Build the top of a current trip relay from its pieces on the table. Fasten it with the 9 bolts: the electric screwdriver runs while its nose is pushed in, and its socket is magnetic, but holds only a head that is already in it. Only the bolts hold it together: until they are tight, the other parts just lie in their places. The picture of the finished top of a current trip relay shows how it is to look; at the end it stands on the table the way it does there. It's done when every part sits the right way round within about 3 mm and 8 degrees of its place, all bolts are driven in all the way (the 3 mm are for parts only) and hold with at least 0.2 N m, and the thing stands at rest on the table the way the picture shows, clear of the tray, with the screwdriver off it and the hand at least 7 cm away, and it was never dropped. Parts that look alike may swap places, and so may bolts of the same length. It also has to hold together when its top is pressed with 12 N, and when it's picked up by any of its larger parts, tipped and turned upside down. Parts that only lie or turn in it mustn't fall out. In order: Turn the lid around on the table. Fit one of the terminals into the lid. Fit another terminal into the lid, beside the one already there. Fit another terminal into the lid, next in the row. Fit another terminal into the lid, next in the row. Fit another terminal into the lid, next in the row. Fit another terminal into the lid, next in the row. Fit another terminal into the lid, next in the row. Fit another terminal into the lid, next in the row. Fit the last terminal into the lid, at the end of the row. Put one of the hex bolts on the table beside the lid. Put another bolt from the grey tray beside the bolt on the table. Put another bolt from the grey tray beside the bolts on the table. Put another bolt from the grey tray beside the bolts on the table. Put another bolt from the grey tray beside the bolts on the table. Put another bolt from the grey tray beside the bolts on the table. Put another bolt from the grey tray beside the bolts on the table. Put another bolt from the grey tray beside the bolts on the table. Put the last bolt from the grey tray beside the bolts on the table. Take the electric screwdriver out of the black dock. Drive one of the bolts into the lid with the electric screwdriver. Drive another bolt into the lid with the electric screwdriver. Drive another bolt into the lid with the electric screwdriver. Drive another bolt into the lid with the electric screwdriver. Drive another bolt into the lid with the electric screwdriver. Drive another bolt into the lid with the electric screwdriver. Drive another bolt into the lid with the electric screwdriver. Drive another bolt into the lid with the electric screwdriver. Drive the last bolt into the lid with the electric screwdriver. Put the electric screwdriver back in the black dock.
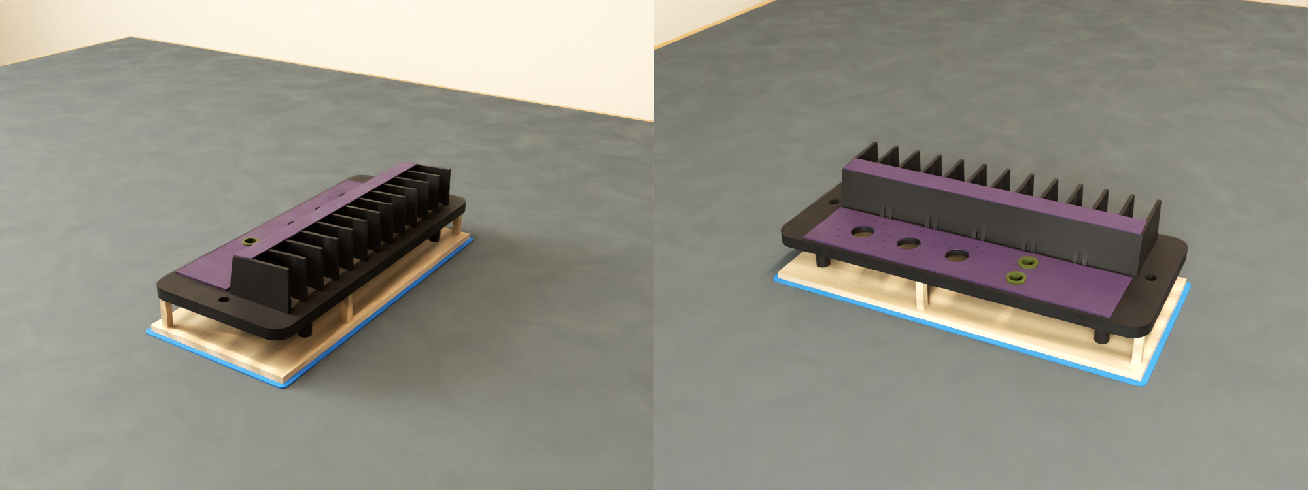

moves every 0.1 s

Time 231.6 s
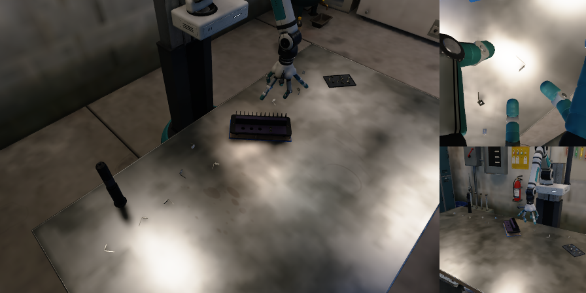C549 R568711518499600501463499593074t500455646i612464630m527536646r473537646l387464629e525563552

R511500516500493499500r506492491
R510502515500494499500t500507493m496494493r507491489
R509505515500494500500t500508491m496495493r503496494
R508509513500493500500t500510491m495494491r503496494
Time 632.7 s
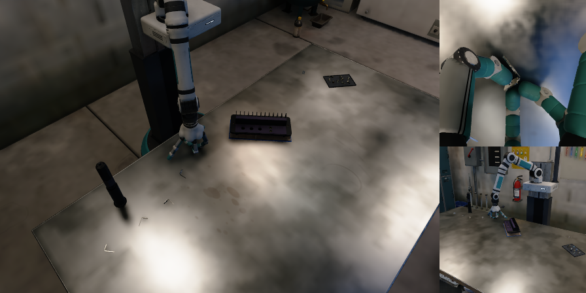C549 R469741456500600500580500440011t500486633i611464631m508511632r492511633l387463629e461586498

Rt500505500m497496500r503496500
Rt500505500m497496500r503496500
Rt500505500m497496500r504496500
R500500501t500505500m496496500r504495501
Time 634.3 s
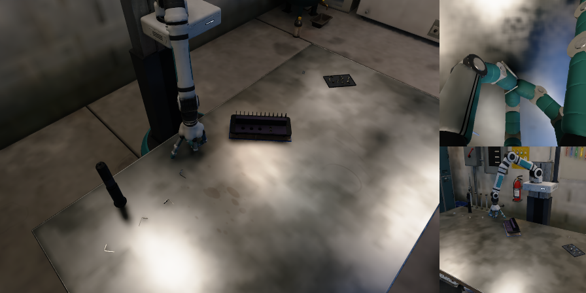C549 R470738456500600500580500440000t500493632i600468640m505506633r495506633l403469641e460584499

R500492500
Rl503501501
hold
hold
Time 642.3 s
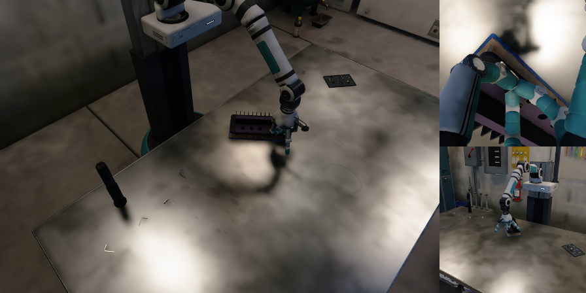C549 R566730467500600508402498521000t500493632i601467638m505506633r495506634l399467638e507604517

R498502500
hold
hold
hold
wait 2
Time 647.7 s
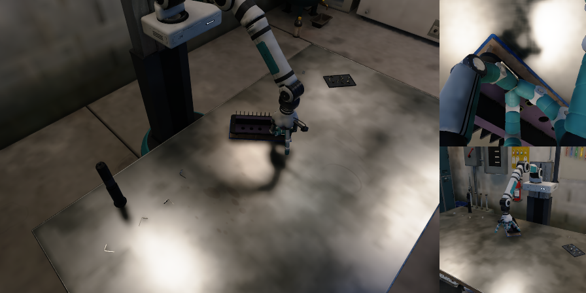C549 R566731468501600508402499521000t500493632i601467638m505507633r495506634l399467638e507604517

Rt500499500m500501500r500501500
hold
Rt500499500m501501500r499501500
Rt500499500m501501500r499501500
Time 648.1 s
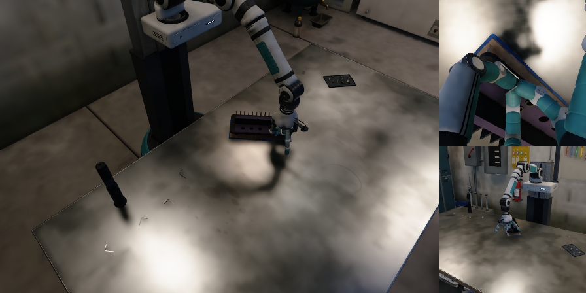C549 R566731468501600508402499521001t500492632i601467638m506507633r495507634l399467638e507604517

Rt500497500m502502500r498502500
Rt500496500m502503500r498503500
Ri503499498r498503500l497499498
Ri506498496r499502499l493498495
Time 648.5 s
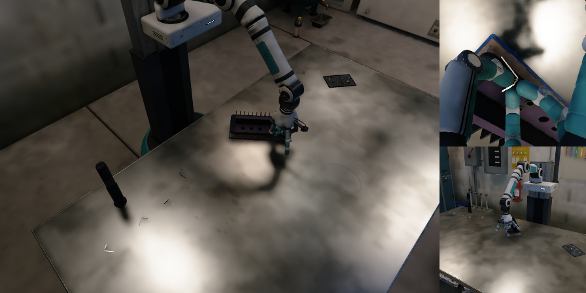C549 R566731468501600508402499521009t500488632i602467637m508510633r493510634l397467638e507604517

Ri507498495l491497493
Rt500496500i506498496m502503499r498503499l492497493
Rt500495500i505498496m502504500r497504500
Ri505498496m502503500
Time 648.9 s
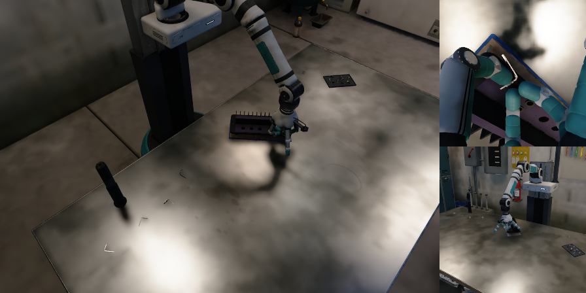C549 R566731468501600508402499521016t500484633i610464632m509513633r491513633l389464631e507604517

Rm501502500l498499498
hold
Rt500499500
Rt500496500m503504500r498503500
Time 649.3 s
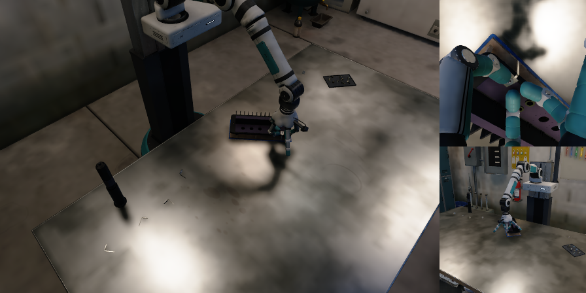C549 R566731468501600508402499521019t500483633i613463629m510514633r490514633l387463629e507604517

Rt500495500r497503500
hold
hold
hold
Rr500501500
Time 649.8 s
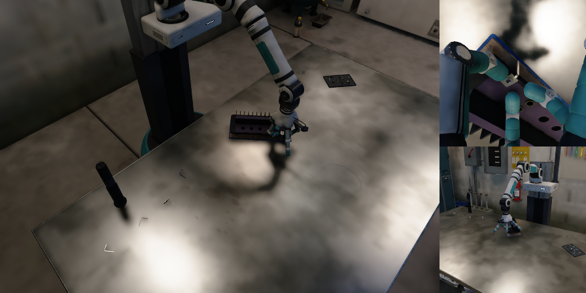C549 R566731468501600508402499521027t500478633i613463629m513518633r487517633l387463629e507604517

R498498501t500497500m502503500r498503500
hold
R498499500t500497500
hold
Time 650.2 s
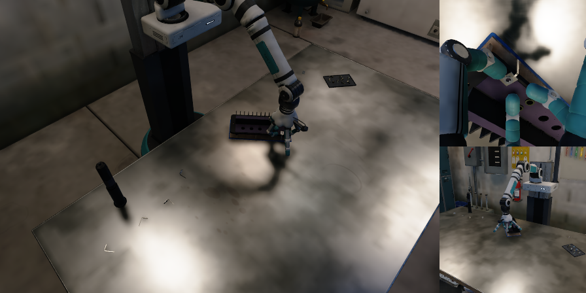C549 R565731468501600508402499521034t500475633i613463629m515520633r485520633l387463629e507603517

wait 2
R499498501
R499497501
R499494500
R499489500
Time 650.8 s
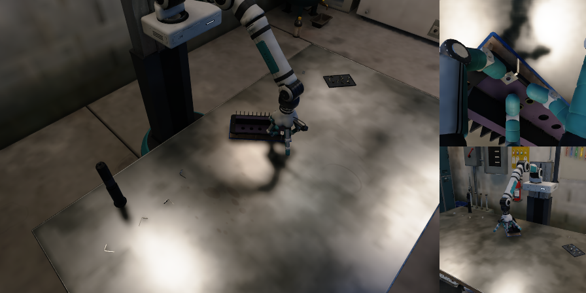C549 R565730468501600508402499521034t500475633i613463629m515520633r485520633l387463629e507603517

R499484500
R498481501500499499500
R498484501500483498500
R499489500500462497500
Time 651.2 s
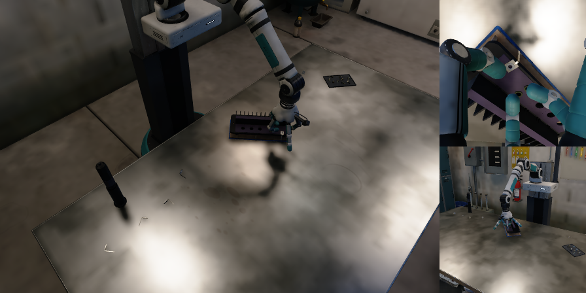C549 R565724468502600508401501512034t500475633i613463629m515520633r485520633l387463629e506597518

R499495500500450496500
R499497500499448496500
R499498500499448495500
R499498500500447495500
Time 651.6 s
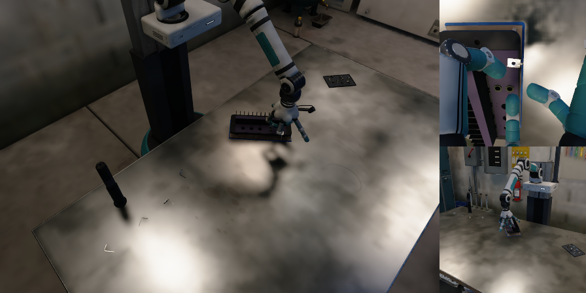C549 R565723468501600508414505449034t500475633i613463629m515520633r485520633l387463629e506597518

R499499500500447495500
R499499500500448496500
R498499500500448495500
R498499500500447495500
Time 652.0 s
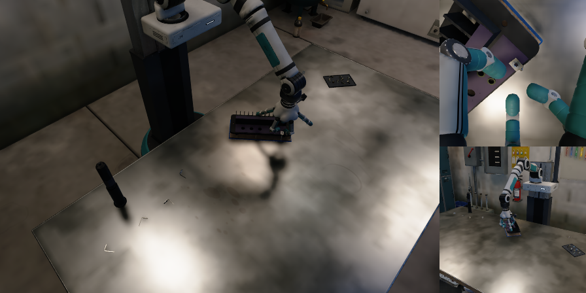C549 R565722468501600510484510402034t500475633i613463629m515520633r485520633l387463629e505598518

R498499499499447495500
R499499500499448495500
R499499500500448495500
R499498500500448495500
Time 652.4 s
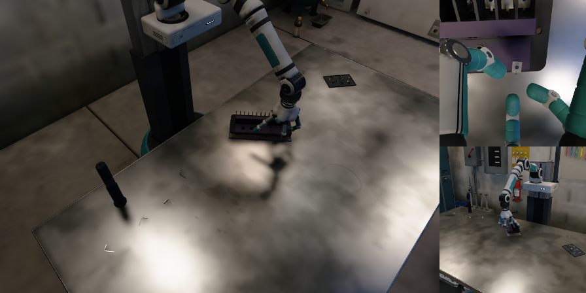C549 R565722468501599510550508414034t500475633i613463629m515520633r485520633l387463629e506598518

R499498500500448494500
R499498500499448494500
R499499500499448494500
R499498500499447494500
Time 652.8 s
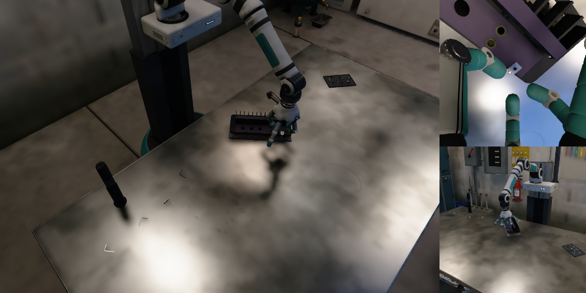C549 R565722468501599511598501482034t500475633i613463629m515520633r485520633l387463629e505598517

R499498500499447494500
R499498500499448494500
R499499501500448494500
R499499500500448494500
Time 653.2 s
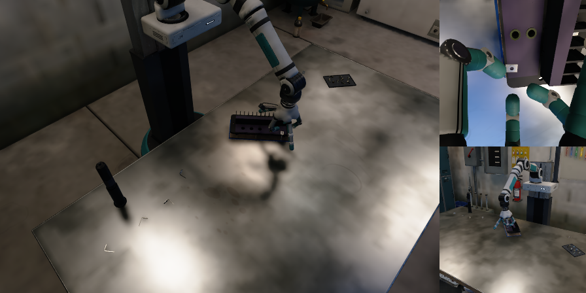C549 R565722468502599511582492556034t500475633i613463629m515520633r485520633l387463629e505598517

R499499500499454494500
R499500500499461495500
R499500500499466496500
R500500499499468496500
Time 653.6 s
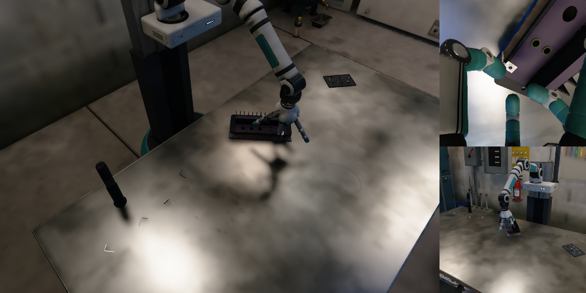C549 R565722468502599512540488591034t500475633i613463629m515520633r485520633l387463629e505598517

R501502499500477497500
R503505499
R504506499500498499500
R503505499
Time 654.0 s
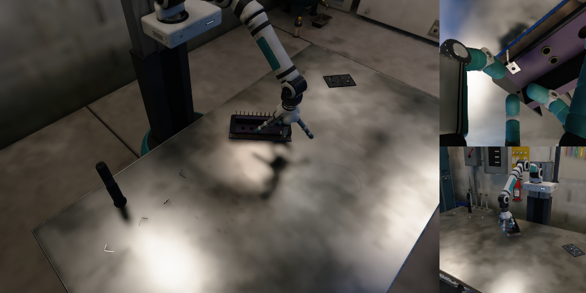C549 R567724467502599512514488598034t500475633i613463629m515520633r485520633l387463629e506601517

R501503499
R500501500
hold
hold
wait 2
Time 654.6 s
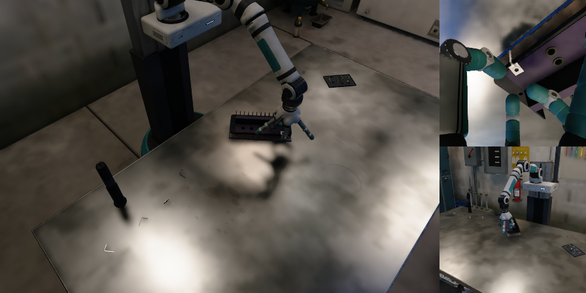C549 R568725467503599512514488598034t500475633i613463629m515520633r485520633l387463629e506603517

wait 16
R498501500t500501500r501499500
R498504501500501500500t500503498i499501501m498498498r502498498l501501501
R497507501501502500500t500506497i496502504m497496497r503495497l505502504
R496510502501503501500t500508496i494502505m495493496r505494496l506502505
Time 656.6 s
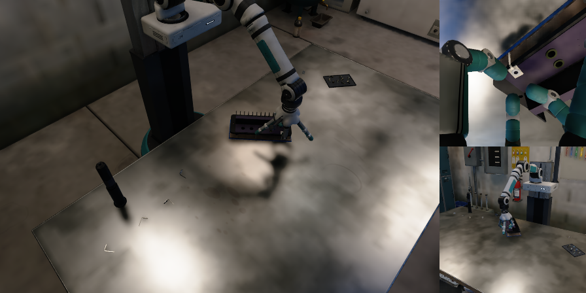C549 R567727467503599513516487598030t500477631i612464630m514519631r487518632l389464631e506604516

R496512502500503501500i494502505l506502505
R498510502500502500500t500497503i503499497m501501502r499502502l496498497
R499506501r497504503
R499504500
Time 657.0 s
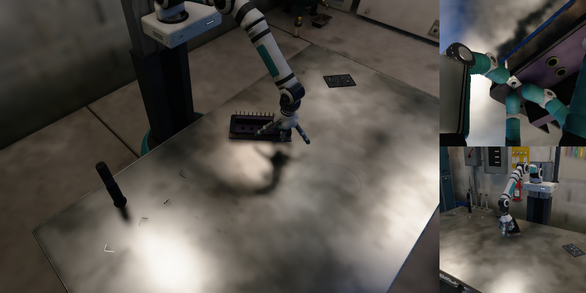C549 R567732468502599513519487597025t500479632i610464631m512516631r488517631l389464631e507607516

R498503500t500498501
Rm501501501
hold
Rt500502500m500500501r500500501
R499500501t500505500m498497501r502497501
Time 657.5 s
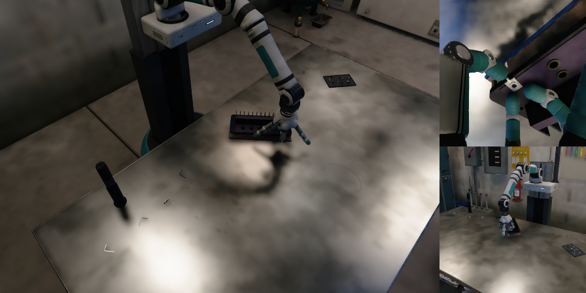C549 R566732468502599513519487597028t500478633i613464629m513518632r487518632l389463630e507607515

Rt500505500
Rt500505500m497496501r502496501
Rt500504500m497496500r503496500
Rt500501500m500499500r500499500l499500499
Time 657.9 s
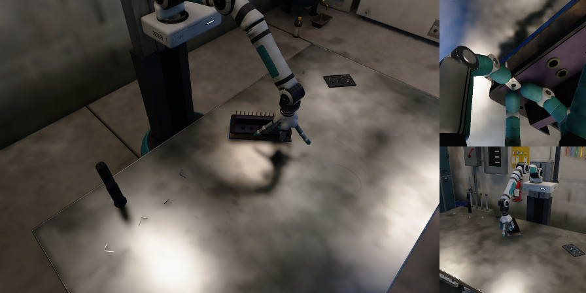C549 R567732468502599513519487597018t500483633i613464629m510514632r490514633l389463630e507607516

Rt500503497i498501502m498498498r502498498l500501500
Ri495502505l502501502
Rt500504498i494502505m498498499r502497499l502501502
Ri495501505
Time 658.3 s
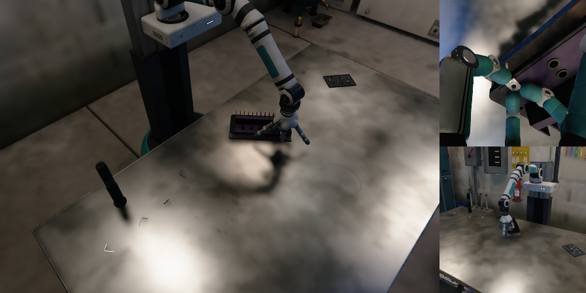C549 R567732468502599513519487597018t500484632i608465634m510514632r490514632l391465633e507607516

Ri498500502l501500501
Rt500503498i497501502
Ri499501501
R498501500502500499500i500500499
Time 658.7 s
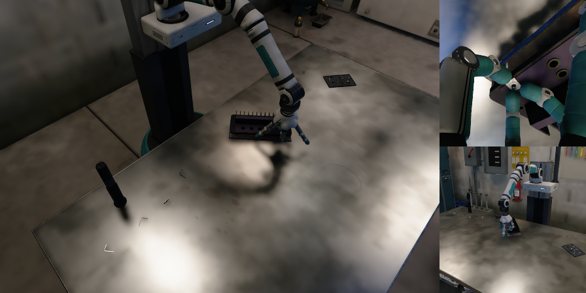C549 R567732468502599513519487597018t500484633i603467638m510514632r490514632l392465634e507607516

R498501500505500499500
R498501500506500499500
R498501500506500499500
Ri504499497
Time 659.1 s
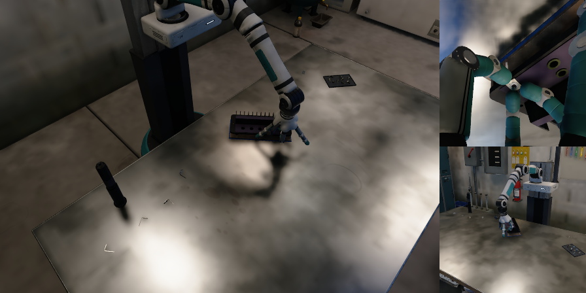C549 R567732468504598521519479596018t500484632i603467638m510514632r490515633l392465634e506610514

Rr502497498
R498500501
R498499501
hold
R498498501
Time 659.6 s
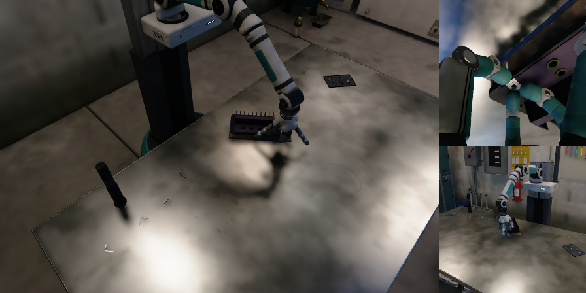C549 R566732468504598521519479596018t500484632i607466635m510514632r490515633l392465634e506611513

R499497501
hold
hold
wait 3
Rm498497498
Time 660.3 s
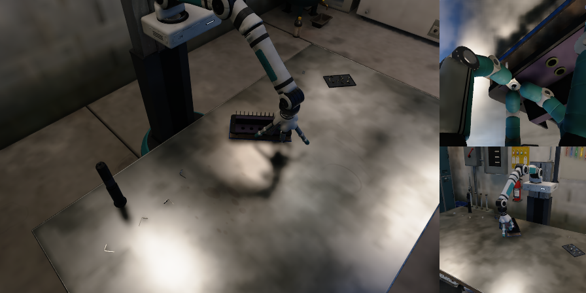C549 R567732468504598521519479596018t500484632i607465635m510514632r490514633l392465634e506610514

hold
hold
hold
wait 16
Rt500502499
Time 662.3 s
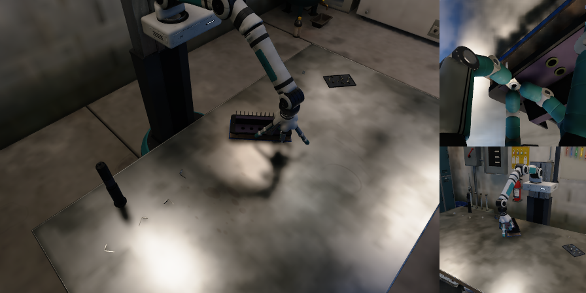C549 R567732468504598521519479596018t500484633i607465635m510514632r490514633l392465634e506610514

Rr502497497
hold
Rt500503498
Rl501500501
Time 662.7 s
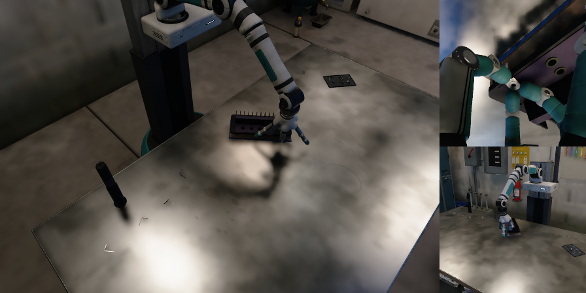C549 R567732468504598521519479596017t500483633i607465635m510513632r490514632l392465634e506610514

Rr502498498
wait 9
R499497499m498498498
R499493499
R499487498r502498499
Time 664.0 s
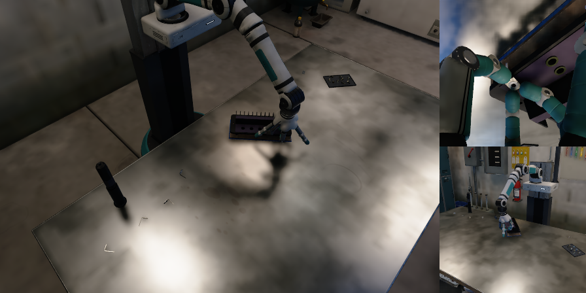C549 R567731468504598521519478596017t500483633i607465635m510513632r490514632l393465634e506610514

R498481499
R497475502t500504497
R494472507496499501500
R491472516489498502500
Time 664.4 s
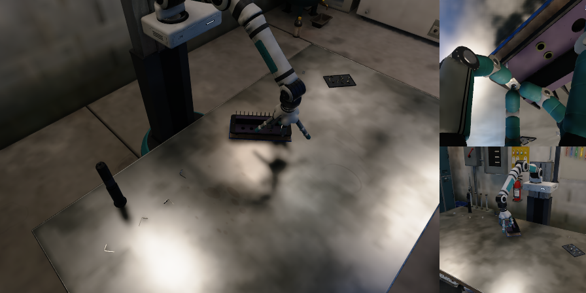C549 R565722468503598519518481596017t500484633i607465635m510513632r490514632l393465634e504600516

R486475523484497502500
R481481527484496502500
R477488528484497503500
R476494531484497504500
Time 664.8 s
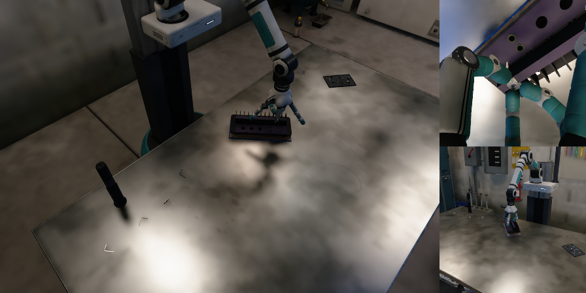C549 R558714478501600496514504599017t500484633i607466635m510513632r490514632l393465634e502579527

R480499534485497503500
R489504535485497503500
R496508531487497503500
R500513525490498502500
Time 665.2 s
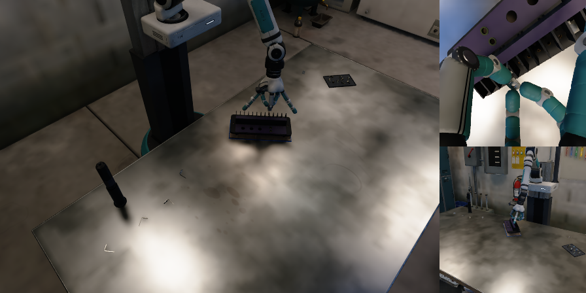C549 R553714490498597476510524597017t500484633i607466635m510513632r490514632l393465634e504571539

R500516515494499501500m499499499
R499516506
R499512500499500500500
R499507498
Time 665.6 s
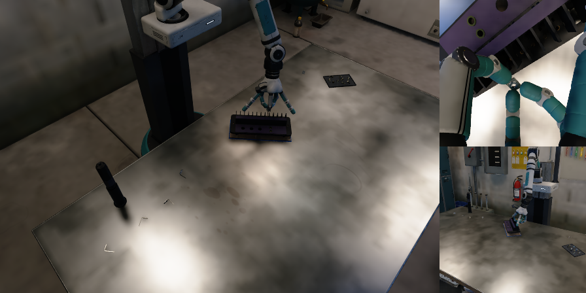C549 R553721495497595469508531595017t500484633i607466635m510513632r490514633l393465634e508575541

R500503498t500503498
hold
Rr501497498
hold
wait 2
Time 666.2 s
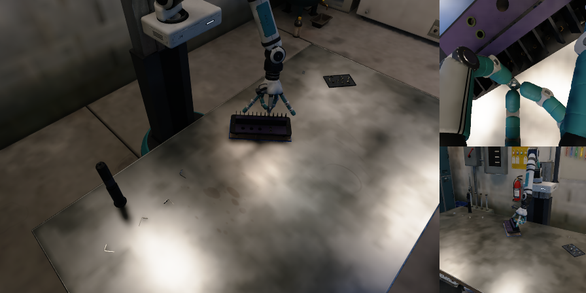C549 R553723495497595468508532595017t500484633i607466635m510513632r490514633l393465634e509576540

hold
Rm498498499
hold
hold
hold
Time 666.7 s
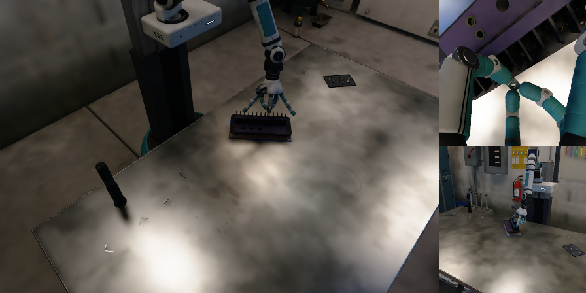C549 R553723495497595469508532595017t500484633i607466635m509513633r489514633l393465634e509576540

hold
Rr502497497
hold
hold
Rr502497498
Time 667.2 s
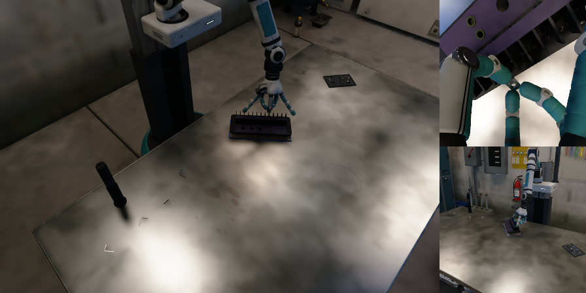C549 R553723495497595469508532595017t500484633i607466635m509513633r489514632l393465634e509576540

hold
hold
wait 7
Rm499498498
hold
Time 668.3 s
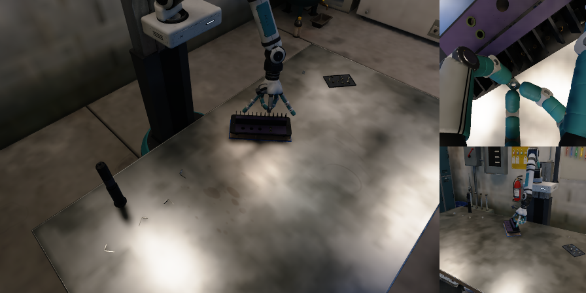C549 R553723495497595469508532595017t500484633i607466635m509513633r489514632l393465634e509576540

hold
hold
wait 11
Rm498499499
hold
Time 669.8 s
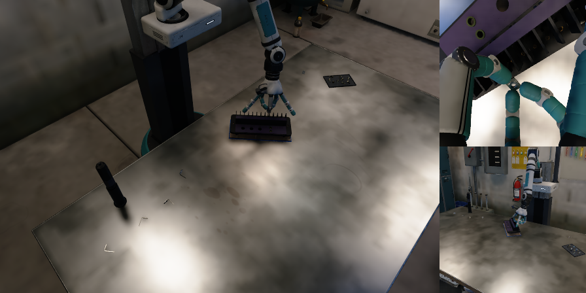C549 R553723495497595469508532595017t500484633i607466635m510513632r490514632l393465634e509576540

R498500499
R496502497501499499500
R495503496
R496503497
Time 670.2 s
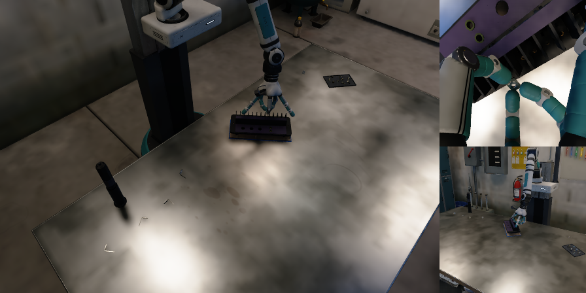C549 R552724494498595469507531595017t500484633i607466635m509513632r489514632l393465634e508576539

R498504499
R498504499
R498503499
R499502499
